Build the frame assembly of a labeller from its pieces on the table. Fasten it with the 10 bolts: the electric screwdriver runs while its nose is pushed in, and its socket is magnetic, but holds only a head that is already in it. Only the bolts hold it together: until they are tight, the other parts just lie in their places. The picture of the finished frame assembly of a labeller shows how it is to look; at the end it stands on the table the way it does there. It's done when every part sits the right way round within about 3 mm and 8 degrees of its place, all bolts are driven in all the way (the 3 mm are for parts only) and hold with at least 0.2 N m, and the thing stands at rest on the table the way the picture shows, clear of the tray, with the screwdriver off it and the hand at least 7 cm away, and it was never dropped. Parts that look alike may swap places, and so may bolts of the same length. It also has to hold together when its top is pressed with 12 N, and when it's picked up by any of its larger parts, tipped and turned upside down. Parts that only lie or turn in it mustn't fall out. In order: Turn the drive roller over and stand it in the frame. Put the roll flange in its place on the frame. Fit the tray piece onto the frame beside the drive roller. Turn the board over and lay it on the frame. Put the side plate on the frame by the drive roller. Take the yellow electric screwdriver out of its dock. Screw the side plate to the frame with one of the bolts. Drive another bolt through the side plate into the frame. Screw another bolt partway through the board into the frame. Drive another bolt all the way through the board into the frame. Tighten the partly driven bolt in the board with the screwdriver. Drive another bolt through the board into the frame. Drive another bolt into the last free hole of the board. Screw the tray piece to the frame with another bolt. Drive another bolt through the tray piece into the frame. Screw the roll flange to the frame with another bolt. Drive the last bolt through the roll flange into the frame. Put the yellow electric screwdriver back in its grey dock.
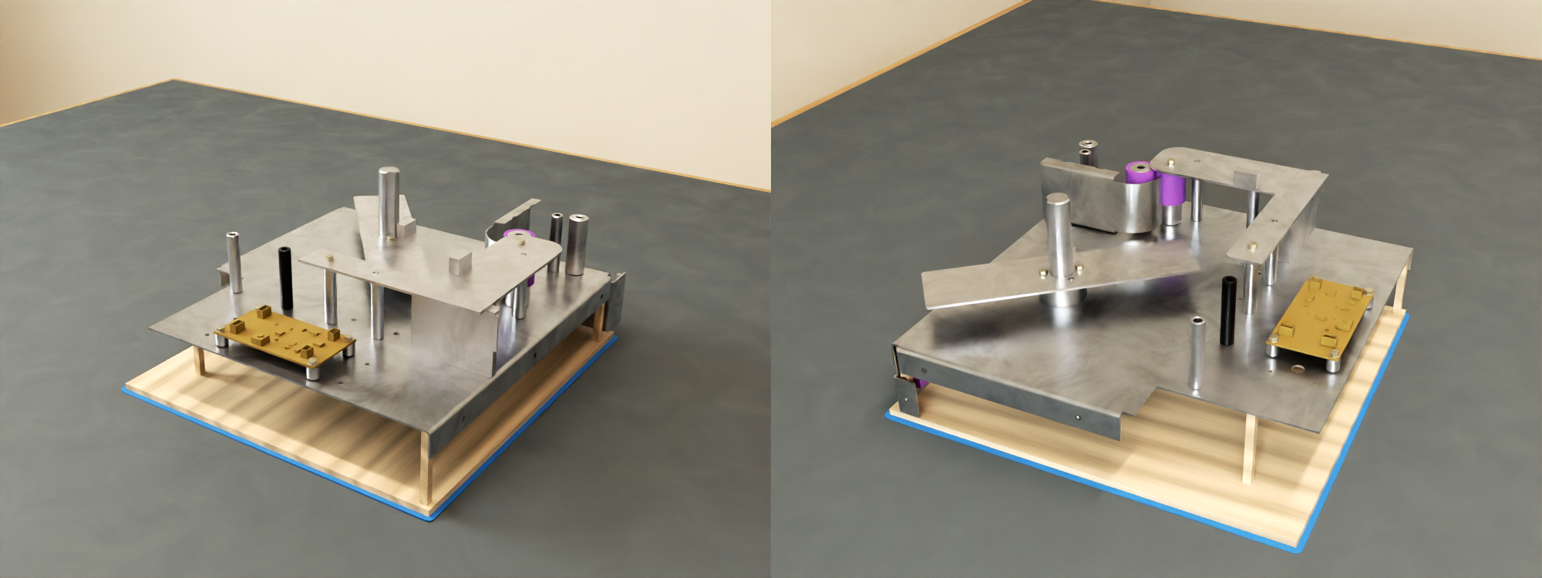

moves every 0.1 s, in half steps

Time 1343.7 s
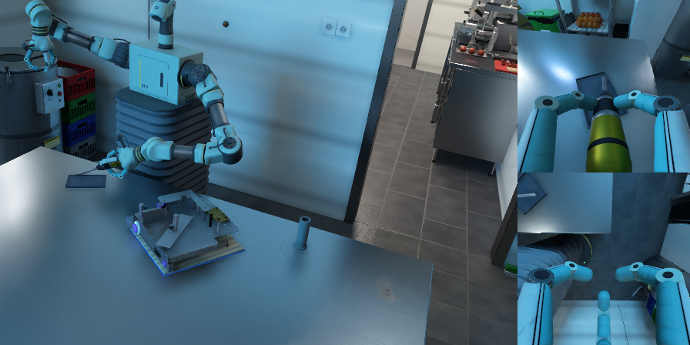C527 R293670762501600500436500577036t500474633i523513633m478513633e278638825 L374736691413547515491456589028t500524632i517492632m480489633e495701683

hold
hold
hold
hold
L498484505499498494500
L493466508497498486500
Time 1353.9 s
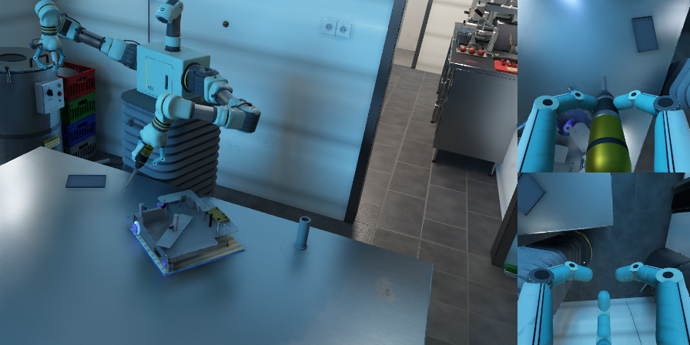C527 R300670768500600500444500583036t500474633i523513633m478513633e291638832 L422698637460591510454471584028t500524632i517492632m480489633e506660664

L581446410497486472500
L583446409497486472500m524515478
L584450411497486472500
L586454410497488472500
L586456410496486471500
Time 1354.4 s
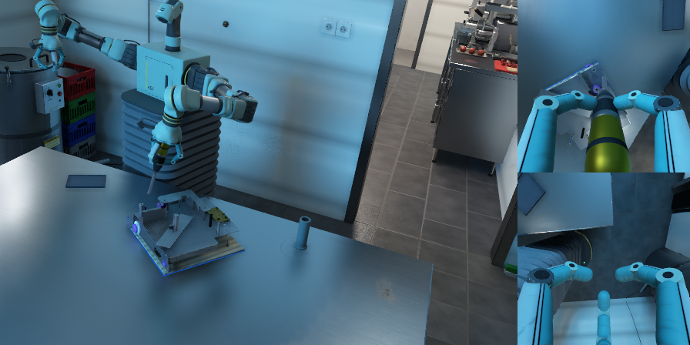C527 R300670768500600500444500583036t500474633i523513633m478513633e291638832 L438689620476597506443481580028t500524632i517492632m480489633e503650663

L586460410494486471500
L586466410494486471500
L583474413492486472500
L575482423493488474500
L557490441494492480500
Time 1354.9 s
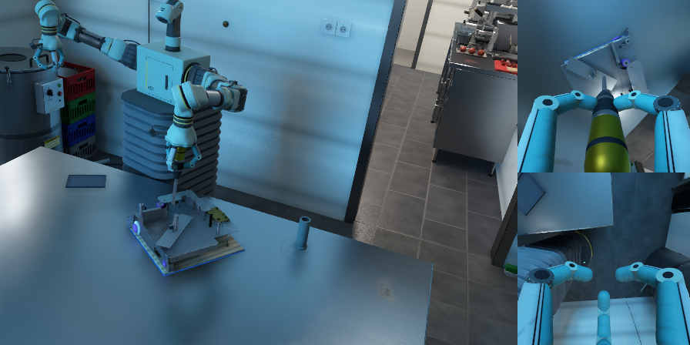C527 R300670768500600500444500583036t500474633i523513633m478513633e291638832 L456683601493600502433494574028t500524632i518492632m480489633e493641660

L537496463497494486500
L520498483t500482487
hold
hold
hold
hold
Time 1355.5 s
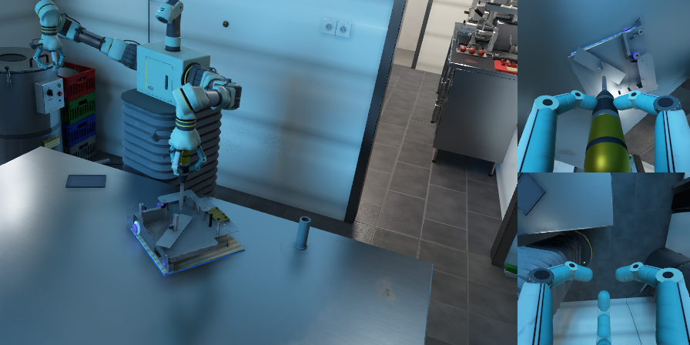C527 R300670768500600500444500583036t500474633i523513633m478513633e291638833 L461684595499600500431499572028t500524632i518492632m480489633e489639659

Li481510486
hold
hold
hold
hold
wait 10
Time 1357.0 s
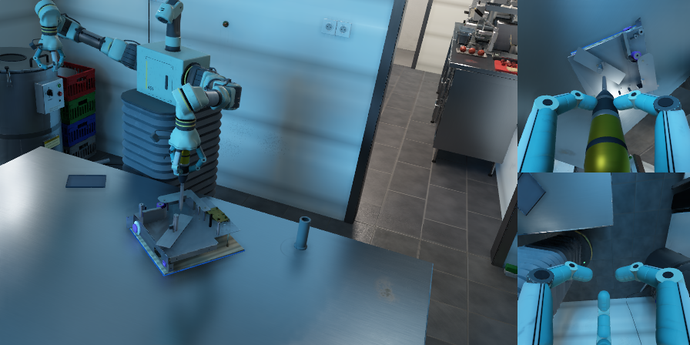C527 R300670768500600500444500583036t500474633i523513633m478513633e291638832 L461684595500600500431500572028t500524632i518492632m480489633e489639659

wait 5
Lt500482488
hold
hold
hold
Li481510485m524515479
hold
hold
hold
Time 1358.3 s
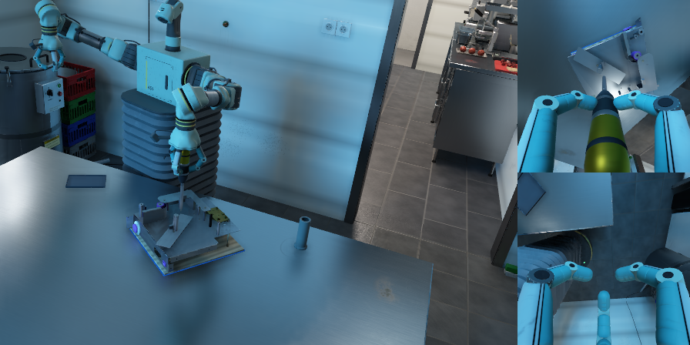C527 R300670768500600500444500583036t500474633i523513633m478513633e291638832 L461684595500600500431500572028t500524632i518492632m480489633e489639659

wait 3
Li480510485
hold
hold
L499498503
L497502504498500501500
L496512505
L495524507497500499500
L497538506
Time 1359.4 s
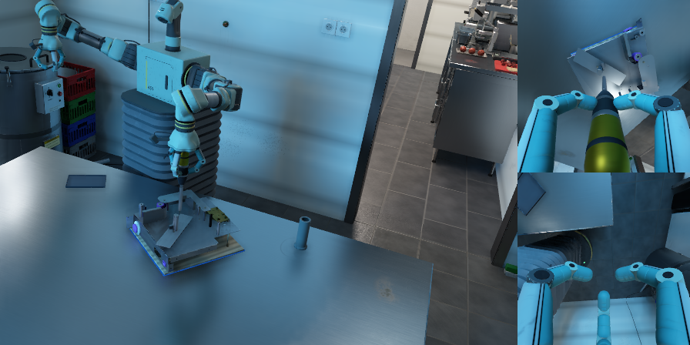C527 R300670768500600500444500583036t500474633i523513633m478513633e291638832 L460686595500600499431500572028t500524632i518492632m480489633e490641659

L497550506
L497550504
L500544504
L502528504
hold
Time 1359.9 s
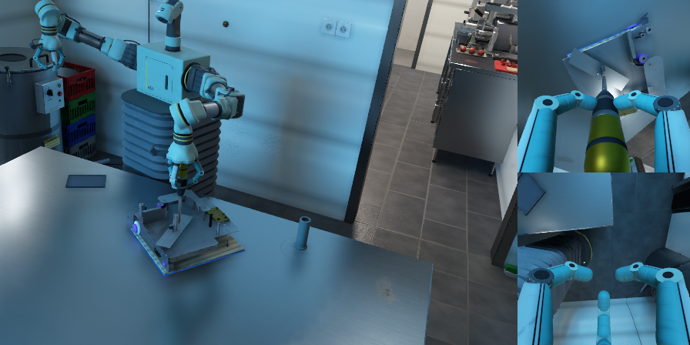C527 R300670768500600500444500583036t500474633i523513633m478513633e291638832 L460696596500600499431501572028t500524632i517492632m480489633e492646659

hold
hold
hold
L499496503i480510484
hold
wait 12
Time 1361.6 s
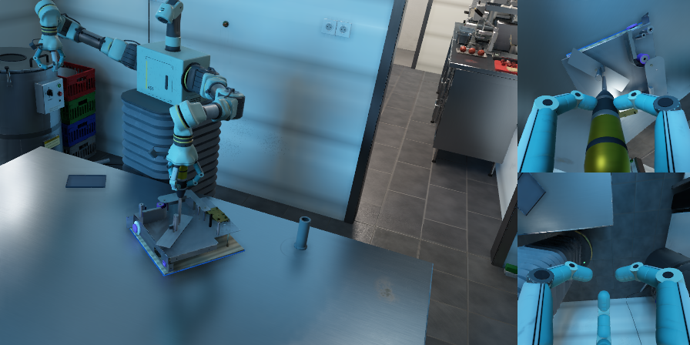C527 R300670768500600500444500583036t500474633i523513633m478513633e291638832 L460697596500600499431501572028t500524632i517492632m480489633e492647659

hold
hold
hold
hold
Lt500483489
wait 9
Li479510483
hold
hold
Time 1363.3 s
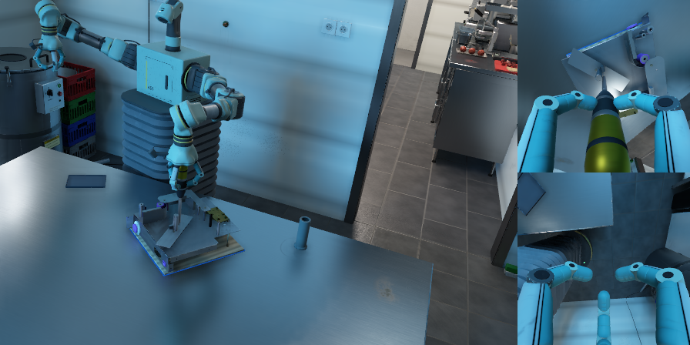C527 R300670768500600500444500583036t500474633i523513633m478513633e291638832 L460697596500600499431501572028t500524632i517492632m480489633e492647659

hold
hold
hold
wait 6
L499496503
L496500502
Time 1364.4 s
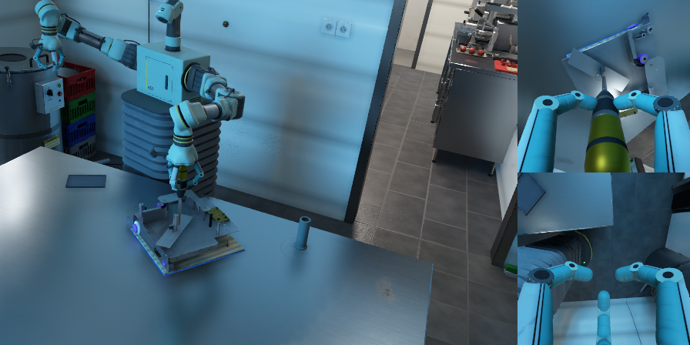C527 R300670768500600500444500583036t500474633i523513633m478513633e291638832 L460697596500600499431501572028t500524632i517492632m480489633e492647659

L495502498
L495504498
L496502500
hold
L499496503
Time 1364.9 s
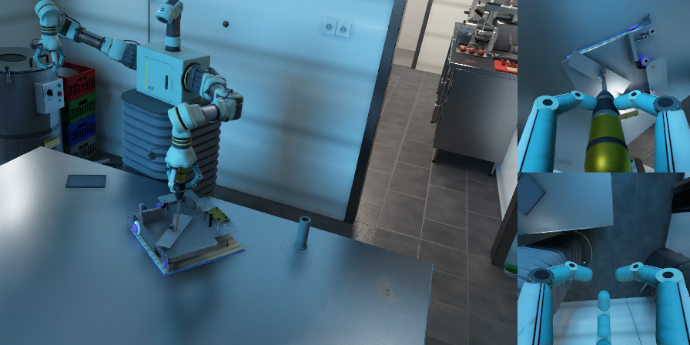C527 R300670768500600500444500583036t500474633i523513633m478513633e291638832 L459699595500600499431501572028t500524632i517492632m480489633e491648658

hold
hold
hold
hold
hold
hold
Lm524514479
hold
hold
hold
hold
hold
hold
hold
hold
hold
Li479510482
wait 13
L500496504
L500498504
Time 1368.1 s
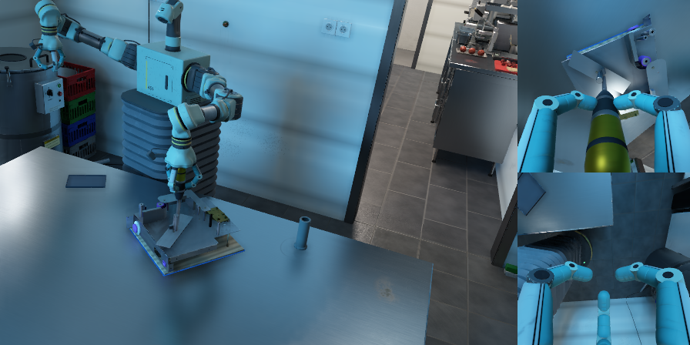C527 R300670768500600500444500583036t500474633i523513633m478513633e291638832 L459699595500600499431501572028t500524632i517492632m480489633e491648658

L500502504
L502504504
L502504504
L502504504
L500504504
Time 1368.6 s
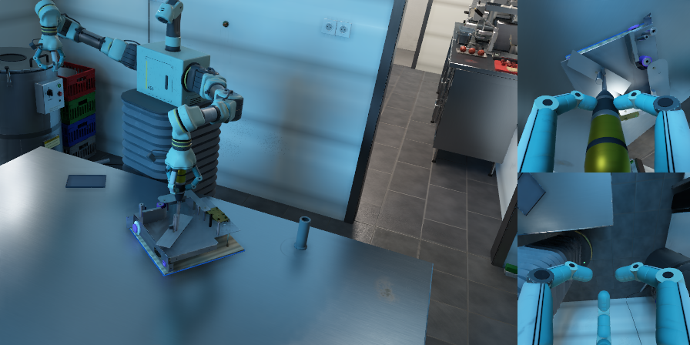C527 R300670768500600500444500583036t500474633i523513633m478513633e291638832 L459700595500600499431501572028t500524632i517492632m480489633e491648658

L500504504
L500504504
L502506504
L501496502t500483490m524514480
hold
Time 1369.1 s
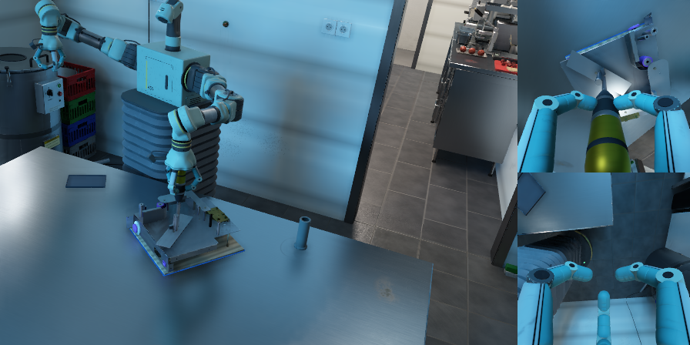C527 R300670768501600500444500583036t500474633i523513633m478513633e291638832 L459701595500600499431501572028t500524632i517492632m480489633e491649658

L501494502
hold
hold
hold
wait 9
Lm525513480
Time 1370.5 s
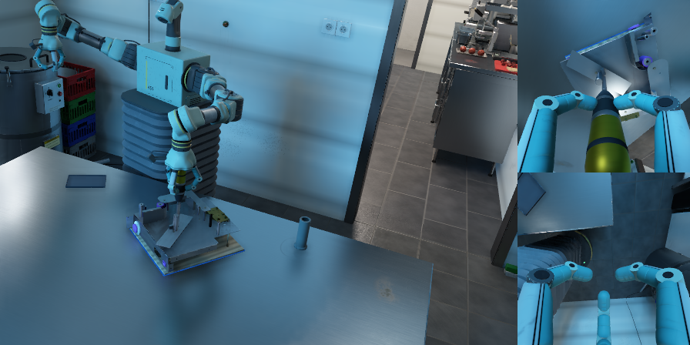C527 R300670768500600500444500583036t500474633i523513633m478513633e291638832 L459701595500600499431501572028t500524632i517492632m480489633e491649658

hold
hold
Li478510482
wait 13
L502500504
L502510504
L502520504
L501528502m524513480
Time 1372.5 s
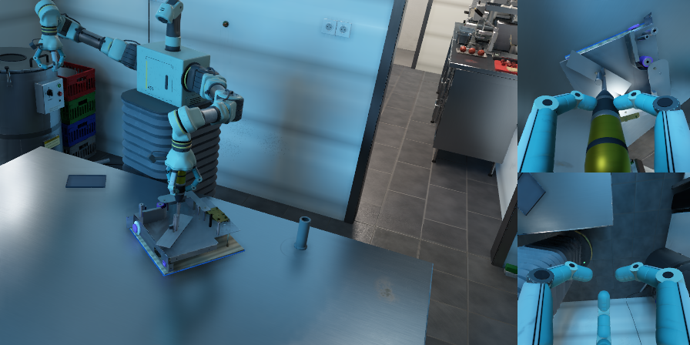C527 R300670768500600500444500583036t500474633i523513633m478513633e291638832 L459702595500600499431501572028t500524632i517491632m480489633e491649658

L501528502500500500500m524513481
L503532501
L504534500i478512482
L506534499
L508536498
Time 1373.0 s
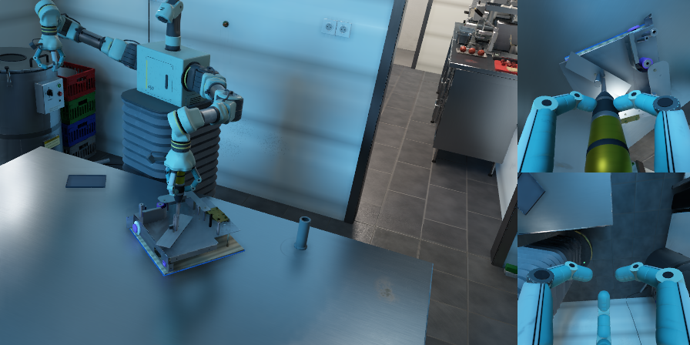C527 R300670769501600500444501583036t500474633i523513633m478513633e291638832 L458702596499600498431501572029t500523631i517491631m479489631e491650658

hold
hold
hold
L506536499m524513483
hold
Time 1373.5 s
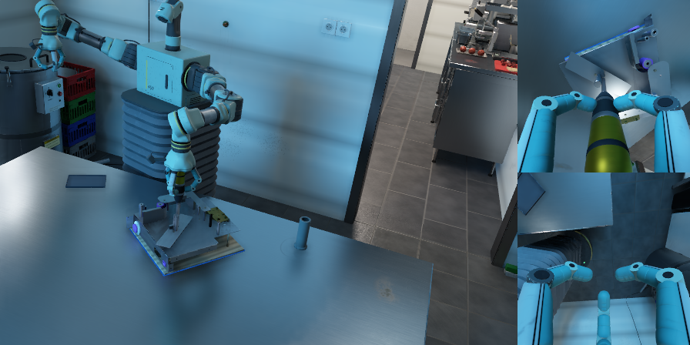C527 R300670769501600500444500583036t500474633i523513633m478513633e291638832 L458702596499600498431501572029t500523631i517491631m479489631e491650658

hold
hold
hold
hold
hold
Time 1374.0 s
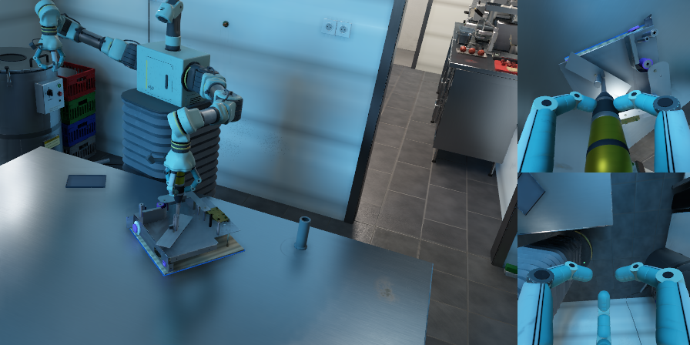C527 R300670769501600500444500583036t500474633i523513633m478513633e291638832 L458703596499600498431501572029t500523631i517490631m478489631e491650658

hold
L508536498
hold
hold
hold
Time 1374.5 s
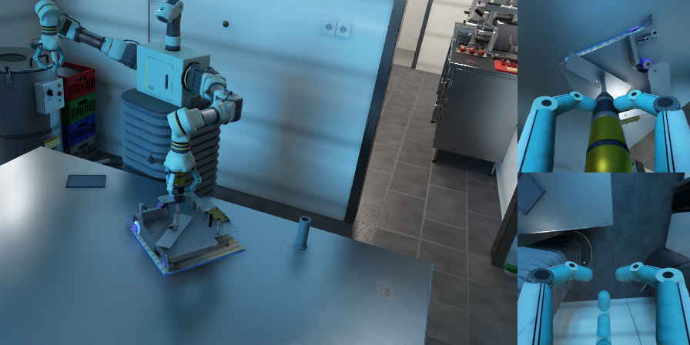C527 R300670769501600500444500583036t500474633i523513633m478513633e291638832 L458703596499600498431501572029t500523631i517490631m478489631e491651658

hold
hold
hold
hold
L509536500
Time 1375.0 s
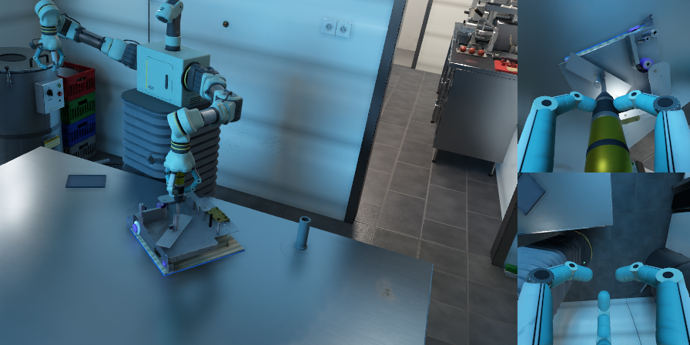C527 R300670769501600500444500583036t500474633i523513633m478513633e291638832 L458703595499600498431501572029t500523631i517490631m478489631e491651658

hold
hold
hold
hold
hold
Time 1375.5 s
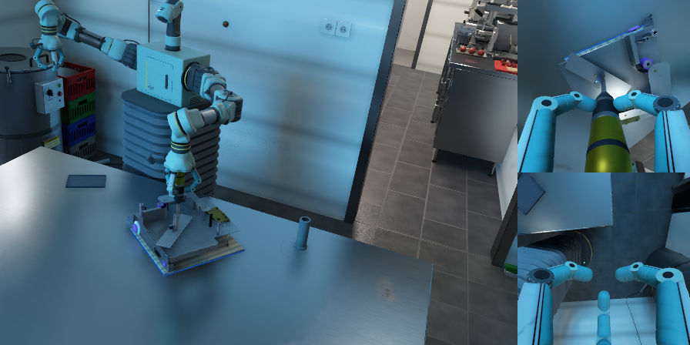C527 R300670769501600500444500583036t500474633i523513633m478513633e291638832 L458703596499600498431501572029t500523631i517490631m478489631e491651658

hold
hold
L509536500
hold
hold
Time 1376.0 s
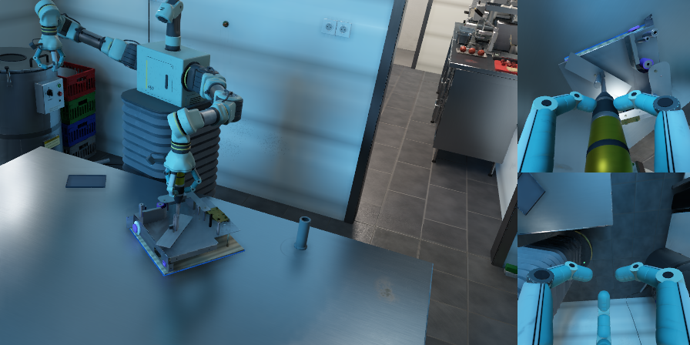C527 R300670769501600500444500583036t500474633i523513633m478513633e291638832 L458703596499600498431501572029t500523631i517490631m478489631e491651658

Li479512484
hold
hold
L509534500
hold
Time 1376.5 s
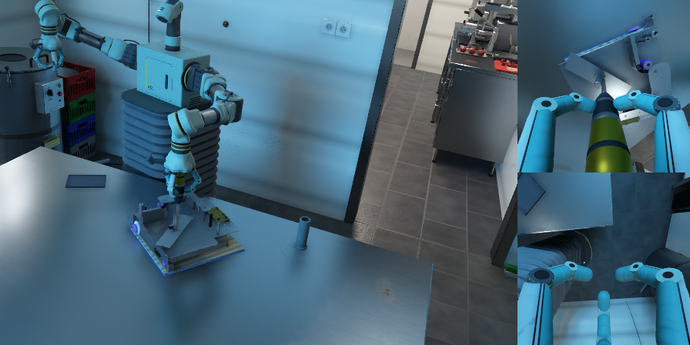C527 R300670769501600500444500583036t500474633i523513633m478513633e291638832 L458703596499600498431501572029t500523631i516489630m477490631e491651658

Le498488501
hold
Lt500484491
hold
hold
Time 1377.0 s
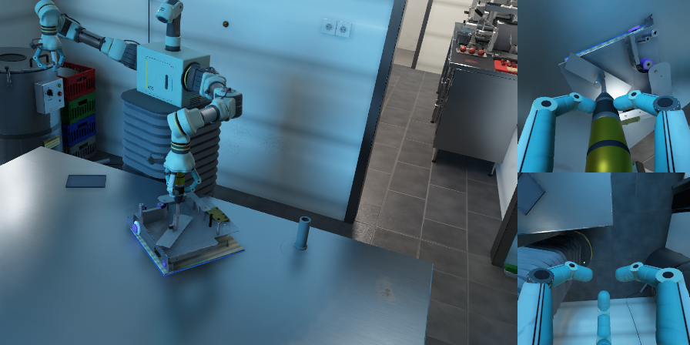C527 R300670769501600500444500583036t500474633i523513633m478513633e291638832 L458703596499600498431501572029t500523631i516489630m477490631e491648658

hold
hold
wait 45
L509530500
L509524500
L509514500
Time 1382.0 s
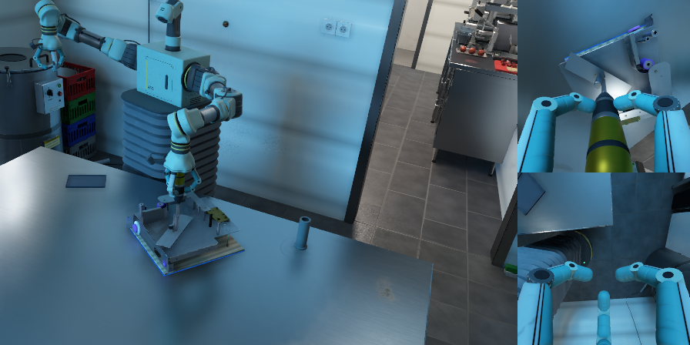C527 R300670769501600500444500583036t500474633i523513633m478513633e291638832 L458703595499600498431501572029t500523631i516489630m478490631e491648658

L509504500
L508490503
L507476505i479513483
L506452508
L507430510t500483489m524512482
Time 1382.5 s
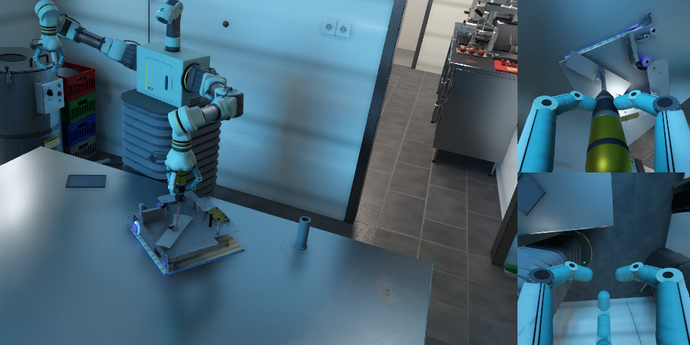C527 R300670768500600500444500583036t500474633i523513633m478513633e291639832 L459700595500600499431500572028t500524632i517491632m480490632e492646659

L503396510
L501388511
L499402507i477511482m523513482
L500428504
L499460503
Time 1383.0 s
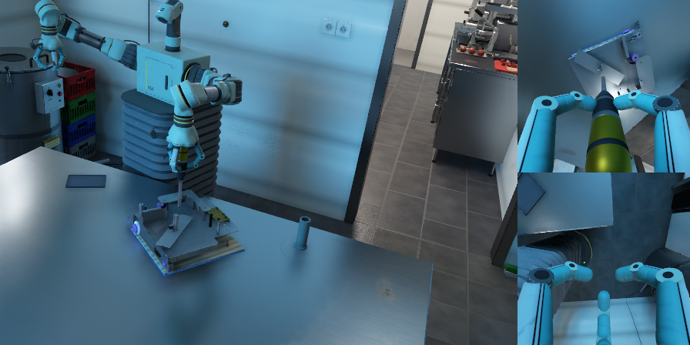C527 R300669768500600500444500583036t500474633i523513633m478513633e291638832 L459682596500600499431501572028t500524632i517491632m479490632e489635660

hold
hold
hold
Lm523514481
hold
hold
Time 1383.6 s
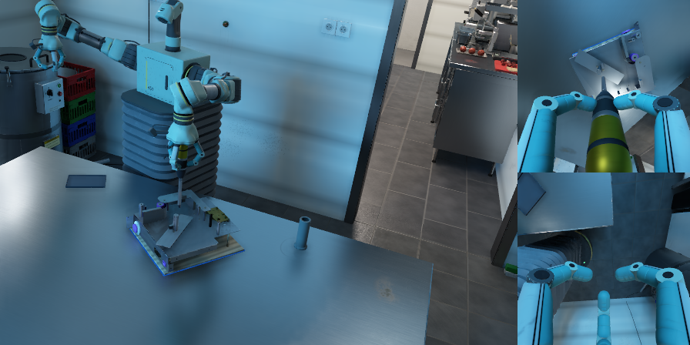C527 R300669768500600500444500583036t500474633i523513633m478513633e291638832 L459680596500600499431501572028t500524632i517491632m479490632e488634660

Li478511482
L502496504 B499504504
B497516516
B493531531
Li478510482 B490540540
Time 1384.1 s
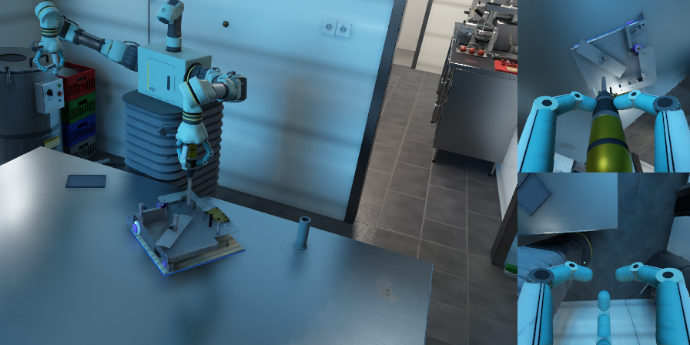C527 R302671764501600500442501581036t500474633i523513633m478513633e295638824 L466679597501600498429502570028t500524632i517491632m479490632e500634661

B490540540
B493531531
B497516516
B499512513
B498522523
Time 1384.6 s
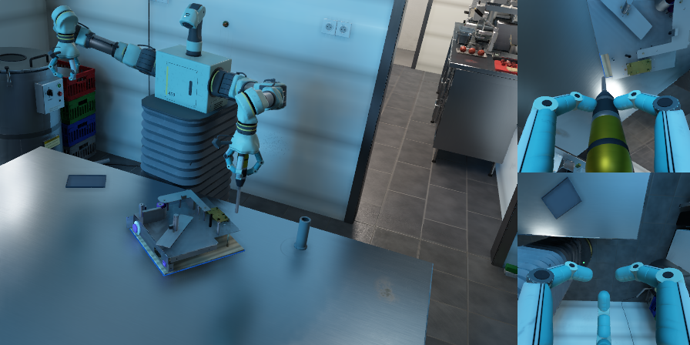C527 R324669743500600500433500574036t500474633i523513633m478513633e305639806 L505680595500600499421500562028t500524632i516490632m479490632e525634663

Li478510482m523514481 B496535537
B496541542
B497537537
B498524522
Lt500483489
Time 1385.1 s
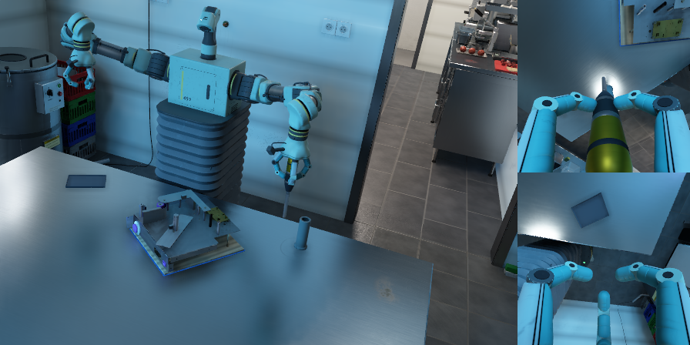C527 R349668720499600501424498565036t500474633i523513633m478513633e319638782 L547683596498600500414499551028t500524632i516490632m478490632e554634667

hold
hold
hold
hold
hold
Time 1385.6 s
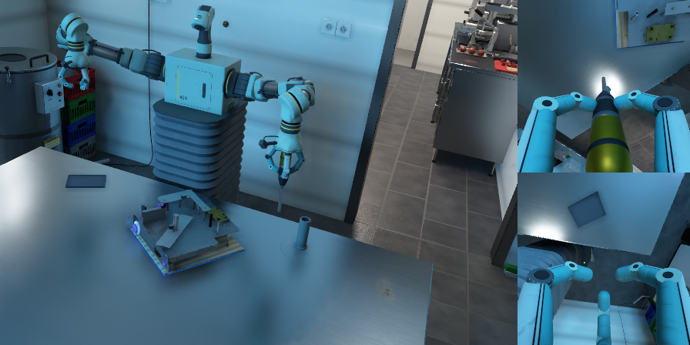C527 R342670723501600500425501566036t500474633i523513633m478513633e318639782 L540679598501600499415501552028t500524632i516490632m478490632e553634667

hold
hold
hold
hold
hold
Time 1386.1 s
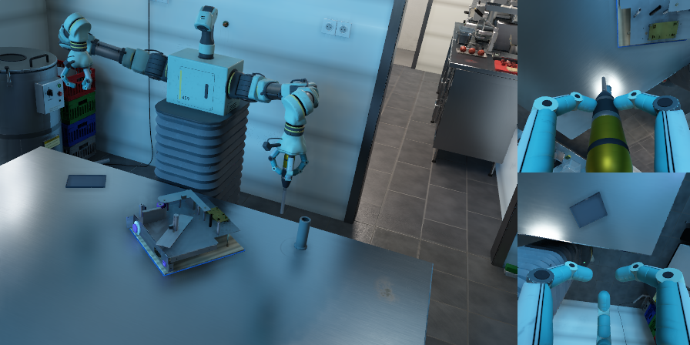C527 R344670723501600500425500566036t500474633i523513633m478513633e318639782 L542680598500600499415501552028t500524632i516490632m478490632e554634667

hold
Li478510482
hold
hold
hold
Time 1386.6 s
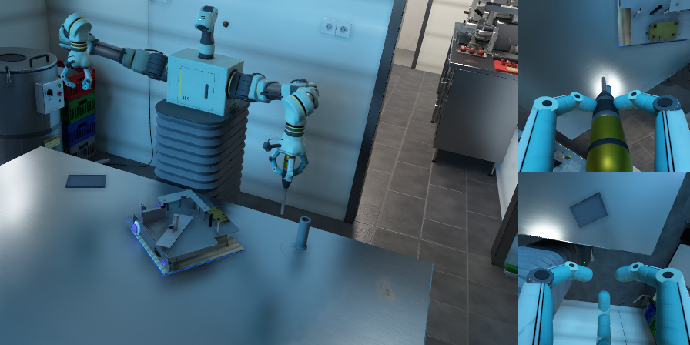C527 R344670722500600500425500566036t500474633i523513633m478513633e318639782 L542680597500600499415501552028t500524632i516490632m478491632e554634667

Lm524514481
hold
hold
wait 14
L507496510500498500500
L521500518500496500500
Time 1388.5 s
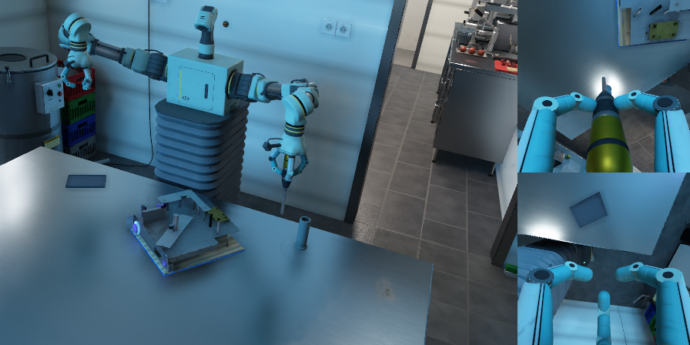C527 R344670722500600500425500566036t500474633i523513633m478513633e318639782 L543680598500600499414501552028t500524632i516490632m478491632e554634667

L547508534501490502500
L574518551504484503500
L594526563504480503500
L602528569504478503500
L587526563504480503500
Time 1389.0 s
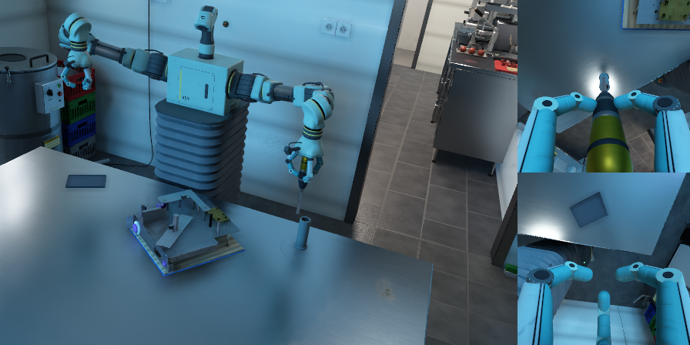C527 R344669723500600500425500566036t500474633i523513633m478513633e318639782 L559685609499600501409498541028t500524632i516490632m478491632e568638676

L566518549504486503500
L536510531503492501500
L516502517
L504498507
hold
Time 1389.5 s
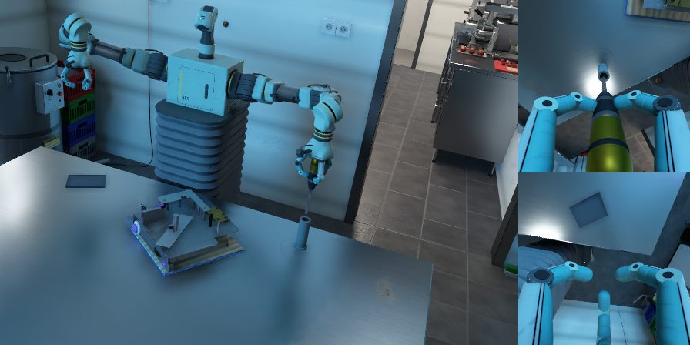C527 R344670722500600500425500566036t500474633i523513633m478513633e318639782 L566688613498600502407497536028t500524632i516490632m478491632e575641682

hold
hold
hold
Lm524514480
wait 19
Li479511482
hold
hold
hold
hold
L500498504
L500504504
L501514506
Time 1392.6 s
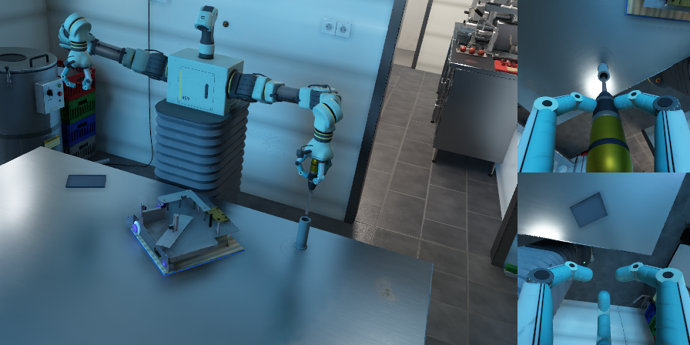C527 R344670722500600500425500566036t500474633i523513633m478513633e318639782 L566689613498600502407497536028t500524632i516490631m478491632e575642682

L503526505
L503544505
L502562504
L500572504
L497576504
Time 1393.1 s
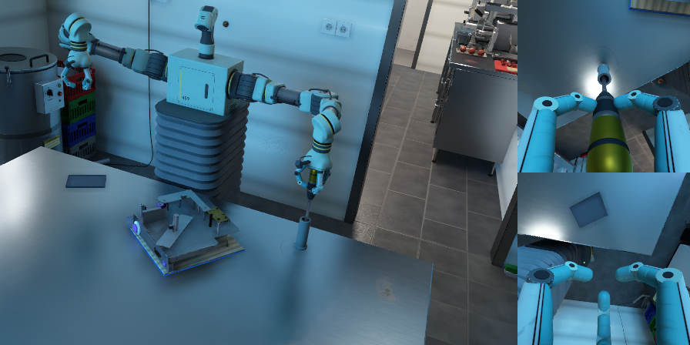C527 R344670722500600500425500566036t500474633i523513633m478513633e318639782 L567700614498600502407497536028t500524632i516490631m478491632e577646682

L497570504
L497564504
L497554504
L498548505
L498538505
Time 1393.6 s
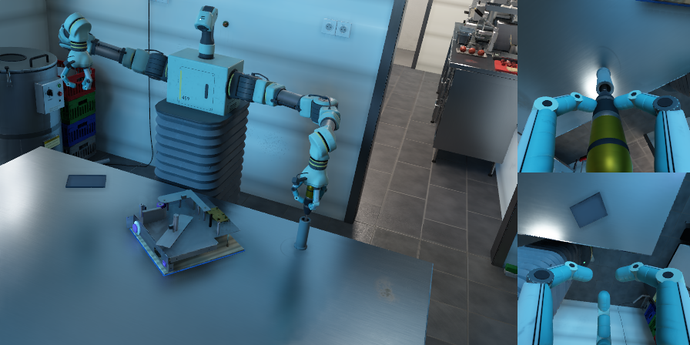C527 R344670722500600500425500566036t500474633i523513633m478513633e318639782 L566714614498600502407497536028t500524632i516490631m478491632e577652683

L500528504
hold
L499502503
L499496503
hold
Lt500483490
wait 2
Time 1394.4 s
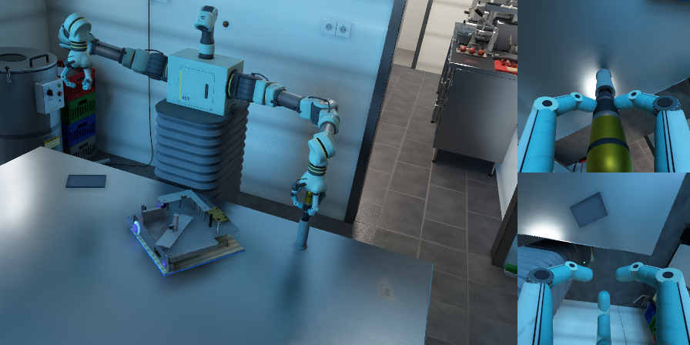C527 R344670722500600500425500566036t500474633i523513633m478513633e318639782 L567718614498600502407497536028t500524632i516490631m478491632e578654683

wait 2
L499496503
L499500503
L499504503
L499506503
L499504503
L499504503
